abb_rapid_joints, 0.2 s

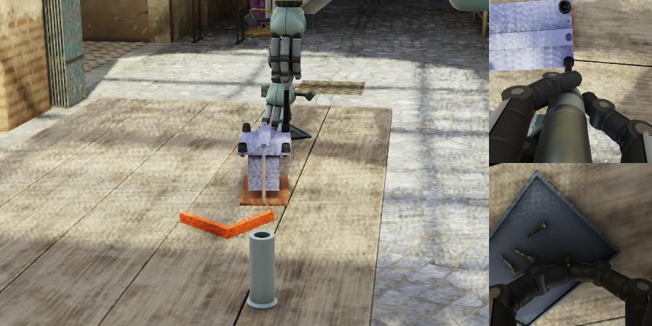R joints 66 52 -105 67 -52 1 27, 516 -444 7, 1 4 -100, 17 98 4, 0, tips 0 -8 128, 23 94 136, 0 5 130, -23 90 139. L joints 102 -4 -110 94 -70 10 -83, 446 -80 245, 1 2 -100, 0 -100 -2, 24, tips 0 18 144, 23 1 145, 0 -24 146, -23 3 143. Torso joints 835. Camera 193 1647 568, 19 -94 -29, -98 -20 -1
T_ROB_R: MoveAbsJ [66.3,51.7,-104.8,66.5,-52.2,1.0,26.6], vmax, fine, tool0;
T_ROB_R: g_MoveTo 0.0;
T_ROB_R: Set_thumb [0.0,-8.2,128.4];
T_ROB_R: Set_index [23.0,94.4,136.2];
T_ROB_R: Set_middle [0.0,4.8,130.3];
T_ROB_R: Set_ring [-23.0,89.5,139.2];
T_ROB_L: MoveAbsJ [101.6,-3.5,-109.5,93.7,-70.0,9.7,-82.9], vmax, fine, tool0;
T_ROB_L: g_MoveTo 23.8;
T_ROB_L: Set_thumb [0.0,17.6,144.2];
T_ROB_L: Set_index [23.0,0.9,144.7];
T_ROB_L: Set_middle [0.0,-23.9,146.3];
T_ROB_L: Set_ring [-23.0,3.2,143.3];
Set_torso [835.4];

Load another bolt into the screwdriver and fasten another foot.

T_ROB_R: MoveAbsJ [67.1,53.7,-103.7,69.9,-52.8,-0.2,28.4], vmax, fine, tool0;
T_ROB_R: Set_thumb [0.0,-5.3,126.5];
T_ROB_R: Set_index [23.0,94.1,136.3];
T_ROB_R: Set_middle [0.0,0.8,128.3];
T_ROB_R: Set_ring [-23.0,89.1,138.9];
T_ROB_L: MoveAbsJ [101.2,-3.5,-109.9,93.8,-69.7,9.3,-82.9], vmax, fine, tool0;
T_ROB_L: g_MoveTo 8.9;
T_ROB_L: Set_thumb [0.0,0.0,136.7];
T_ROB_L: Set_index [23.0,1.6,144.5];
T_ROB_L: Set_middle [0.0,2.1,135.5];
T_ROB_L: Set_ring [-23.0,3.6,143.1];
